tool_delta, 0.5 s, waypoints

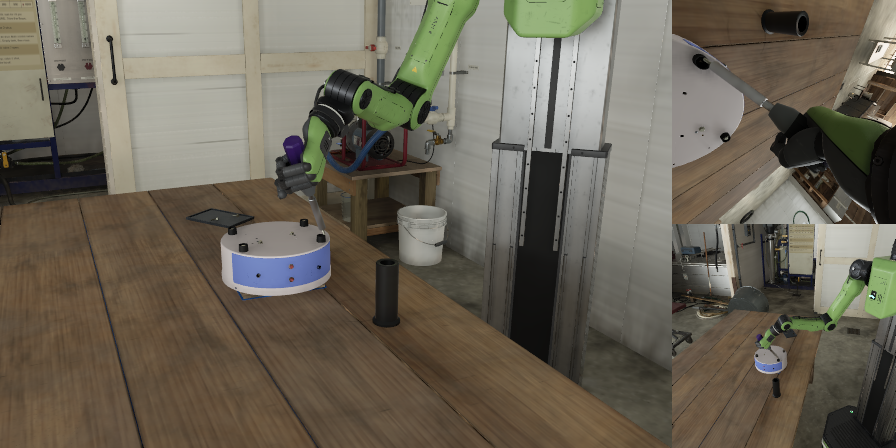R -121 281 1099, -91 40 -8, 31 53 -79, 0, tips 35 65 102, 20 38 67, 6 38 67, -9 33 63. Base. Camera 508, 0 31 95, 100 1 0

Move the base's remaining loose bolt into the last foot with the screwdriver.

R506499505500501500500t499502499i500506489m500508488r499509487 B500500500
